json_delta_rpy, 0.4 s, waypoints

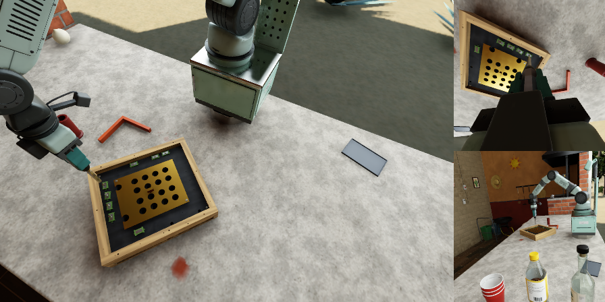R 529 -174 202, 0 0 -100, -3 -100 0, 29. Camera 604 231 644, -51 -19 -84, -44 89 6

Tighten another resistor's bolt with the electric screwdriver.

{"arm": {"position": {"x": 0.4, "y": -0.2, "z": -9.4}, "rotation": {"roll": 0.1, "pitch": -0.1, "yaw": 0.0}, "grip": 0.00}}
